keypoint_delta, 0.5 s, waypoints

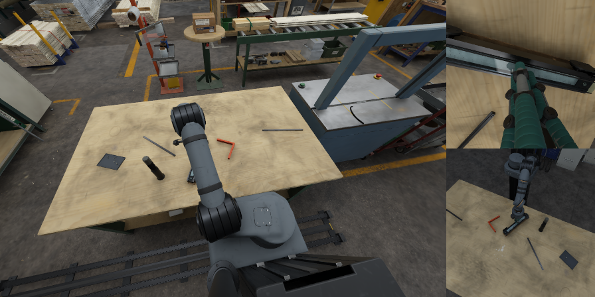R -161 789 474, 0 100 -1, 76 -1 -66, 10. Base. Camera 863, 0 83 56, 100 0 0

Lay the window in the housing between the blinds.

R498503500504499496497499502 B500500500
